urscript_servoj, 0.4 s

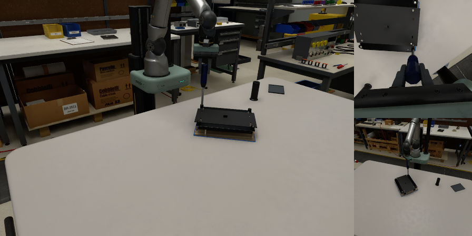R joints -24 11 -25 118 6 52 -146, 448 9 237, -1 0 -100, -62 -78 1, 29. Torso joints 494. Base. Camera 1289 -777 576, -71 53 -46, 60 80 1
servoj([-0.4231, 0.1894, -0.4414, 2.0662, 0.1000, 0.9106, -2.5457])
rq_move(189)
set_torso([0.494])
set_base([0.000, 0.000, 0.0000])

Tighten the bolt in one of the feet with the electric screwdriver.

servoj([-0.4195, 0.1972, -0.4399, 2.0686, 0.1039, 0.9015, -2.5503])
rq_move(255)
